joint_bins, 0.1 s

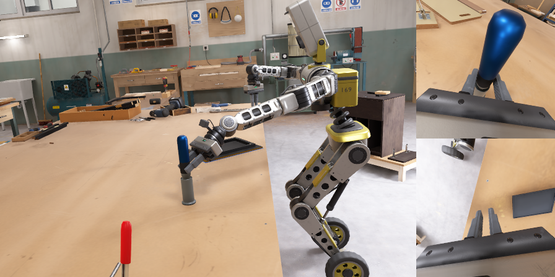R joints 66 80 -57 119 -89 100 -83, 354 -354 123, 0 0 -100, 86 51 0, 14. L joints 87 63 -105 41 -115 23 44, 595 720 125, 68 54 -50, 63 -78 0, 34. Torso joints 305. Base. Camera 369 1837 521, 12 -96 -26, -99 -10 -8

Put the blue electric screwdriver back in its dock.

128 128 128 128 128 128 128 33 128 128 128 128 128 128 128 57 128 128 128 128
